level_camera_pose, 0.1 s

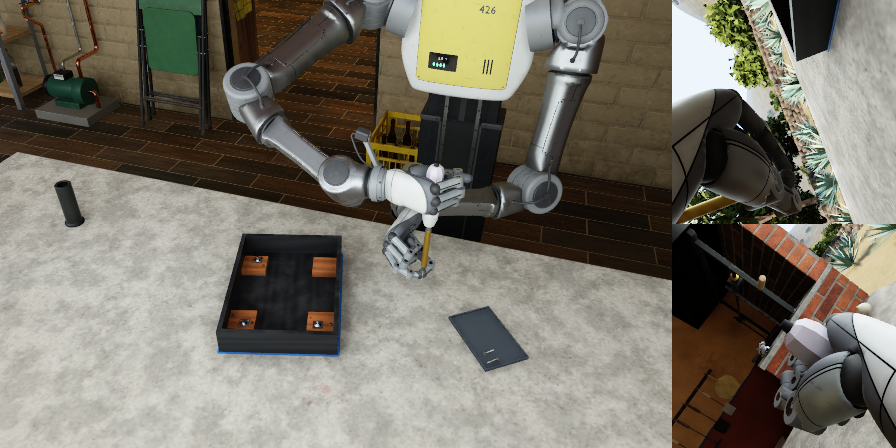R 238 528 863, 95 -5 31, 31 -3 -95, 0, tips 23 66 114, 22 45 69, 6 44 69, -11 40 64. L 171 737 836, 47 30 -83, 86 5 50, 0, tips 19 -45 122, 20 -56 123, 7 -48 71, -11 -45 63. Base. Camera 863, 0 59 81, 100 0 0
R559632466595495531531497405000t500500500i500500500m500500500r500500500 L543684459547530417586505550000t500500500i500500500m500500500r500500500 B500500500

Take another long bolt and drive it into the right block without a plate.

Rt501503498i501506494m500504497r500507494 Lt502496499i501503498
